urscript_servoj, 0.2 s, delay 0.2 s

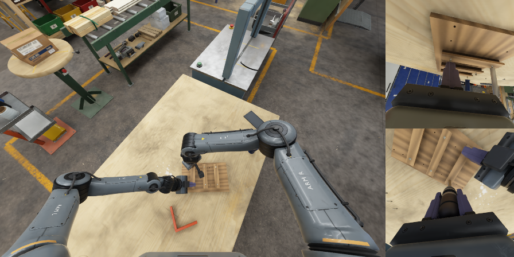R joints 75 6 -112 91 -67 -15 134, 366 3 161, 0 -2 -100, -66 75 -1, 35. L joints 42 36 -110 98 -9 -12 35, 258 0 57, 3 -66 -75, 100 3 1, 0. Torso joints 580. Base. Head 0 64. Camera 222 0 932, 44 0 -90, 0 -100 0
servoj([1.3096, 0.1015, -1.9622, 1.5926, -1.1754, -0.2670, 2.3424]) # right
rq_move(159) # right
servoj([0.7323, 0.6239, -1.9119, 1.7026, -0.1646, -0.2077, 0.6098]) # left
rq_move(255) # left
set_torso([0.580])
set_base([0.000, 0.000, 0.0000])
set_head([0.0019, 1.1183])

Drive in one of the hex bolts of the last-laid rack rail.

servoj([1.3040, 0.1073, -1.9669, 1.5949, -1.1634, -0.2788, 2.3386]) # right
rq_move(186) # right
servoj([0.7278, 0.6173, -1.9145, 1.6913, -0.1640, -0.2134, 0.6083]) # left
set_head([0.0038, 1.1185])
